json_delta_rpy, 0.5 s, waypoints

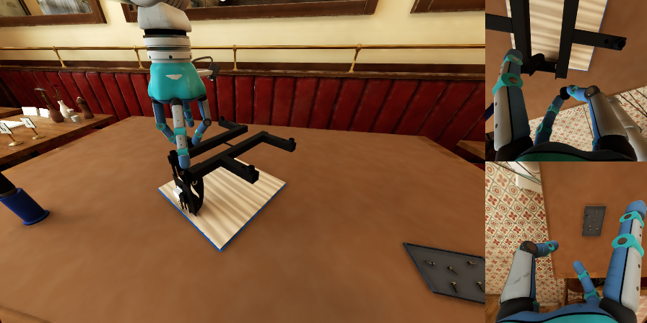R 351 -295 1071, 0 1 -100, 87 -49 -1, 36, tips 0 -25 123, 95 0 110, 0 25 123, -93 0 112. L 351 261 995, 0 0 -100, 64 -77 0, 11, tips 0 11 123, 81 0 119, 0 -14 124, -81 0 119. Base. Head 28 34. Camera 154 42 1132, 73 39 -56, 47 -88 0

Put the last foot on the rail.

{"right": {"position": {"x": 0.1, "y": -0.3, "z": -0.1}, "grip": 0.28, "thumb": {"thumb_x": 0.0, "thumb_y": 0.2, "thumb_z": 0.0}, "index": {"index_x": 0.9, "index_y": 0.0, "index_z": -0.7}, "middle": {"middle_x": 0.0, "middle_y": 0.1, "middle_z": 0.0}, "ring": {"ring_x": -3.3, "ring_y": 0.0, "ring_z": -3.3}}, "left": {"position": {"x": 5.2, "y": 7.8, "z": -18.6}, "rotation": {"roll": 0.2, "pitch": 0.0, "yaw": 0.0}, "grip": 0.00, "thumb": {"thumb_x": 0.0, "thumb_y": -6.4, "thumb_z": -3.0}, "index": {"index_x": 0.2, "index_y": 0.0, "index_z": -0.4}, "middle": {"middle_x": 0.0, "middle_y": 9.4, "middle_z": -4.4}, "ring": {"ring_x": -0.2, "ring_y": 0.0, "ring_z": -0.1}}}
